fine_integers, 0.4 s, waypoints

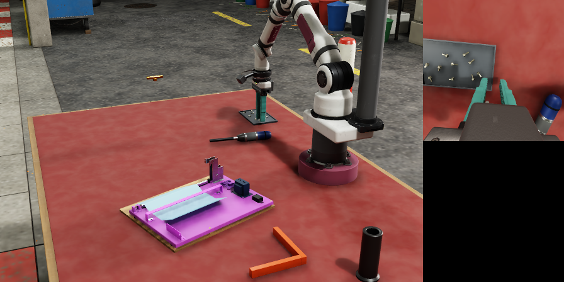R 16 -431 791, 0 0 -100, 2 100 0, 23. Camera 795 1218 1456, -31 -87 -38, -94 34 -2
1625,-43085,79097,296,31409,11,2282

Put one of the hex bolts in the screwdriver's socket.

1629,-43104,82033,229,31446,52,2370
